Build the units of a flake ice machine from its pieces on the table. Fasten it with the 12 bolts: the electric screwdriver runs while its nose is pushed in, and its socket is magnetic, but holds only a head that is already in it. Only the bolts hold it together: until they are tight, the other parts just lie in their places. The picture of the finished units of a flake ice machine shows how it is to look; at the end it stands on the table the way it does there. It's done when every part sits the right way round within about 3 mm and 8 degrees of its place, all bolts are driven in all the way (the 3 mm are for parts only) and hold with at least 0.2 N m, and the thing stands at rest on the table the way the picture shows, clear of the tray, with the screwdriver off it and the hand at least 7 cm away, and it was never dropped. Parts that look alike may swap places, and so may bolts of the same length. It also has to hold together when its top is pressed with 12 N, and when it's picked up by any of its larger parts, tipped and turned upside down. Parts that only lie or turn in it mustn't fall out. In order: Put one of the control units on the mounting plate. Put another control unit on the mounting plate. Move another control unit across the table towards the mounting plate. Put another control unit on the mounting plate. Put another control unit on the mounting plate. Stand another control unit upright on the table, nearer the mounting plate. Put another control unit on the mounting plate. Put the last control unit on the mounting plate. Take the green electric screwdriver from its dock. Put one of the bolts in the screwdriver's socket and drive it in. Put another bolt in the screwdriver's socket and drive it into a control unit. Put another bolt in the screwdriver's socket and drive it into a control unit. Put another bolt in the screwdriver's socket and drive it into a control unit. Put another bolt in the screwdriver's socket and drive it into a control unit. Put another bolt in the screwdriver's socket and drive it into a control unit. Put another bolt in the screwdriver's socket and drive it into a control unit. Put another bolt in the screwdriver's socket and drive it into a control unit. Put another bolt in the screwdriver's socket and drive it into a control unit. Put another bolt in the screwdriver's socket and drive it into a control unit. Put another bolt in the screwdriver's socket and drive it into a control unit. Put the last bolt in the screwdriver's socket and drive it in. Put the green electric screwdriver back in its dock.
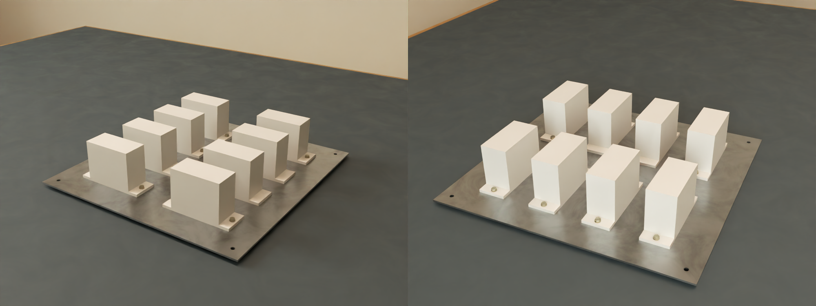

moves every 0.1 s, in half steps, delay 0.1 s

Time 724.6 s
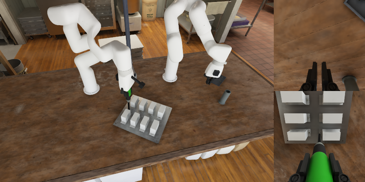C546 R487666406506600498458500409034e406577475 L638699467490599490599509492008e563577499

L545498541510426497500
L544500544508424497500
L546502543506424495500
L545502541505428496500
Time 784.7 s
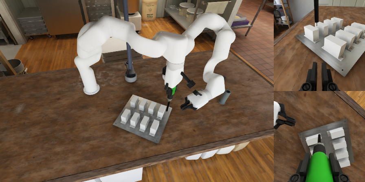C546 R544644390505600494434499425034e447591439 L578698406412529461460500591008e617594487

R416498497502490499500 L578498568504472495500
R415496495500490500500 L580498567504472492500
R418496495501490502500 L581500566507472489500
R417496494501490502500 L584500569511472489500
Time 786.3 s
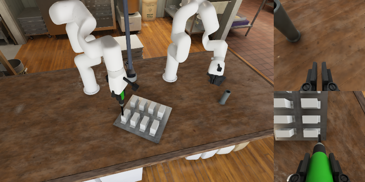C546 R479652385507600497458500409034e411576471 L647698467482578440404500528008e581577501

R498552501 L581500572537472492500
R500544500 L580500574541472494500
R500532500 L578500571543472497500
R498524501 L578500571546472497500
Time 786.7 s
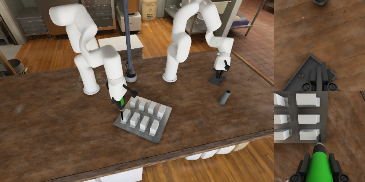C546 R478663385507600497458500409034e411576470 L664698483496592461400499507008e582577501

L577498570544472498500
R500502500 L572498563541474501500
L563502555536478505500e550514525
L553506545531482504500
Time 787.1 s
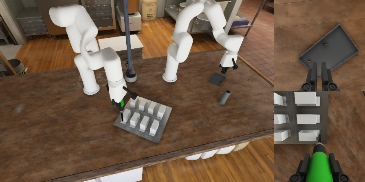C546 R478665385507600497458500409034e412576469 L680697498501600492401499486008e590578504

L535514531520488502500
L521518517511494501500
L506514508
hold
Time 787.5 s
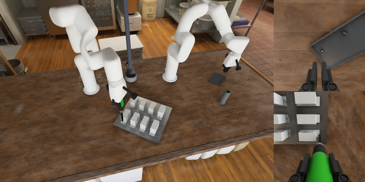C546 R478665385507600497458500409034e412576469 L686700505498600504403499478008e599582508

hold
hold
hold
hold
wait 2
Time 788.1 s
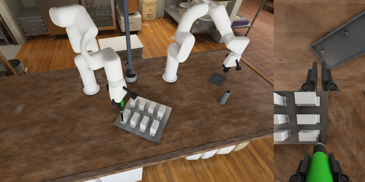C546 R478665385507600497458500409034e412576469 L686700505499600505402500478008e599582508

hold
hold
hold
hold
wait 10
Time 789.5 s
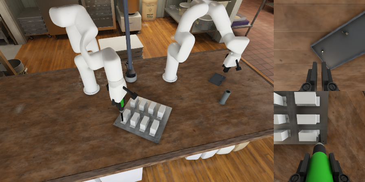C546 R478665385507600497458500409034e412576469 L686700505499600505402500478008e599582508

hold
hold
hold
hold
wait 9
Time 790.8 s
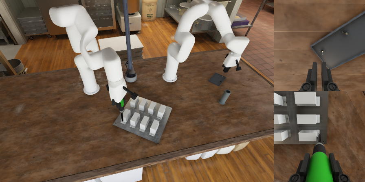C546 R478665385507600497458500409034e412576469 L686700505499600505402500478008e599582508

hold
hold
hold
hold
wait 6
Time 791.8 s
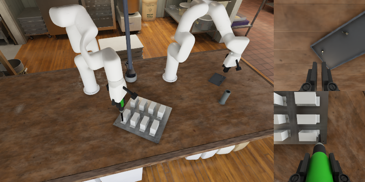C546 R478665385507600497458500409034e412576469 L686700505499600505402500478008e599582508

hold
hold
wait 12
R501502502 L500508500
R502506506 L500518500
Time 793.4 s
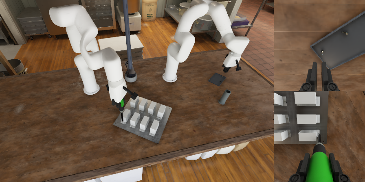C546 R478665385507600497458500409034e412576469 L687700505499600505402500478008e599582508

R503508508 L500530500
R502508506 L500534500500498500500
R502508503 L500532500
R501510502 L500528500
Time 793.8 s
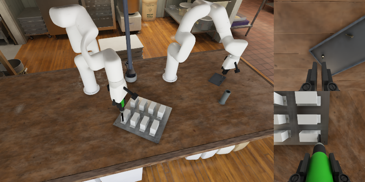C546 R479667386507600497458500409034e412576469 L686707505498600505403499477008e603583509

R500508500 L500522500
R500506500 L500518500
R500504500 L500510500
R500504500 L503506500
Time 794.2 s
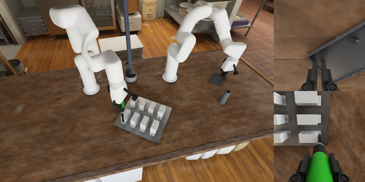C546 R479669386507600497458500409034e412576469 L687711505498600505403499477008e606585510

R497502500 L502504499
L500504500
R500498497 L500502500
R504498499
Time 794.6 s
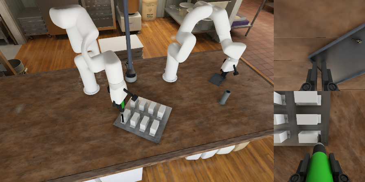C546 R479670386507600497458500409034e412576469 L687712505498600505403500477008e607585510

R504498502
R502498506
R500498503
R497500500
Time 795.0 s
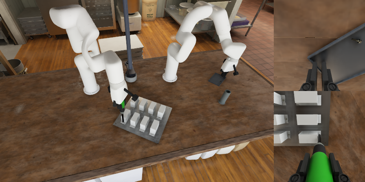C546 R479670387506600496458500409034e412576468 L687712505498600505403499477008e607585510

hold
R500500497
R502500499
hold
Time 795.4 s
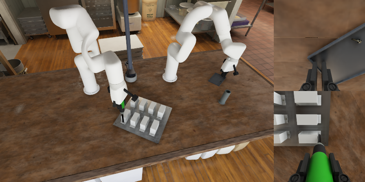C546 R479670386507600497458500409034e412576468 L687712505498600505403499477008e607585510

hold
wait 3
R500500500
R500502500 L500502500
R501504502 L499502496
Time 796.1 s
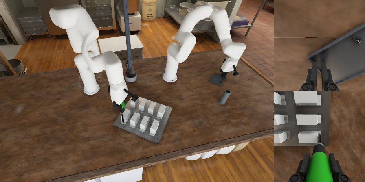C546 R479670386507600497458500409034e412576468 L687712505498600505403499477008e607585510

R504504502 L497502490
R500502503 L496502488
R497502502 L495502486
R494502499 L497500490
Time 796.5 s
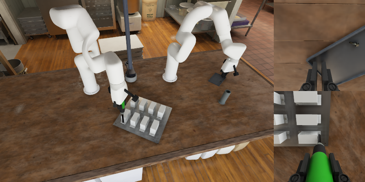C546 R479671387506600496458499409034e413576468 L686712503498600505403499477008e607585510

R499504496 L501496494
R502504496 L501486502504500499500
R504506502 L500476503508500501500
L497476502515500503500
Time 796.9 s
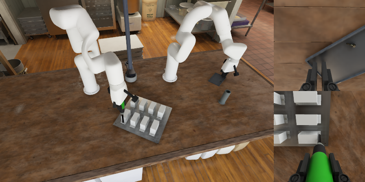C546 R479671386506600497458500409034e413576467 L686710502498600507403500477008e606585509

R500508503 L492484506523500507500
R497510500 L491486505526500508500
R497512500 L493484508524500504500
L493488508520500502500
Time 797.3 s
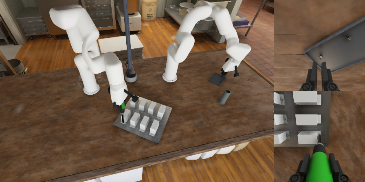C546 R479672386506600497458500409034e413576468 L684706503494597523403499477008e605584506

R500510503 L495492504515500503500
L496498501510500503500
hold
L500500500
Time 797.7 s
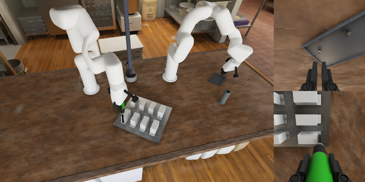C546 R479672386506600497458500409034e413576468 L683705504493595531403500477008e605584504

hold
R500510500
hold
hold
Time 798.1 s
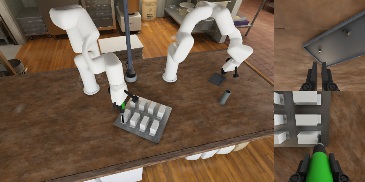C546 R479672386506600497458500409034e413576467 L683705504493595532403500477008e605584504

hold
hold
hold
R498510501
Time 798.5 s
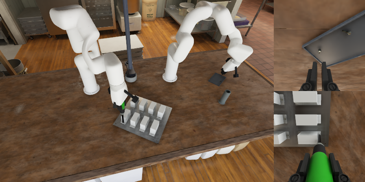C546 R479672386506600497458500409034e413576467 L683705504493595531403500477008e605584504

hold
hold
R498510501
hold
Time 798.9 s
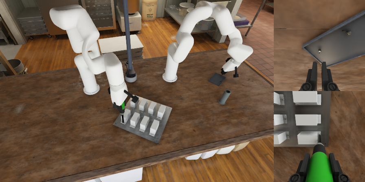C546 R479672386506600497458500409034e413576467 L683705504493595531403500477008e605584504

R500512503
hold
hold
hold
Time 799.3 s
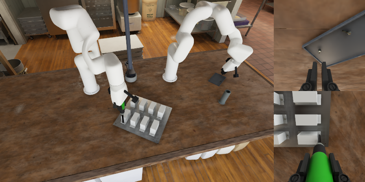C546 R479672386506600497458500409034e413576467 L683705504493595531403500477008e605584504

R498512501
hold
hold
R500512503
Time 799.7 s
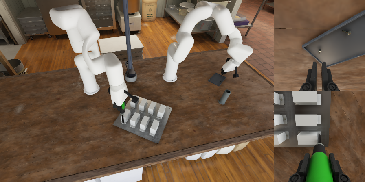C546 R479673386506600497458500409034e413576467 L683705504493595531403500477008e605584504

hold
hold
hold
hold
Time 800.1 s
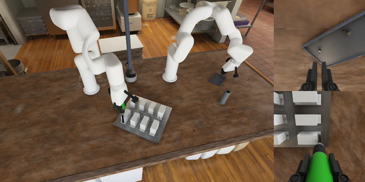C546 R479673386506600497458500409034e413576467 L683705504493595531403500477008e605584504

hold
R498512501
hold
hold
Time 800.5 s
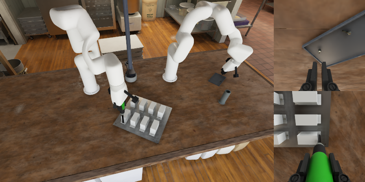C546 R479673386506600497458500409034e413576467 L683705504493595531403500477008e605584504

R500512503
hold
hold
hold
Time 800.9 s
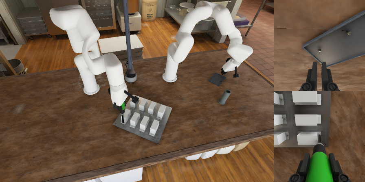C546 R479673386506600497458500409034e413576467 L683705504493595531403500477008e605584504

hold
R500512503
hold
hold
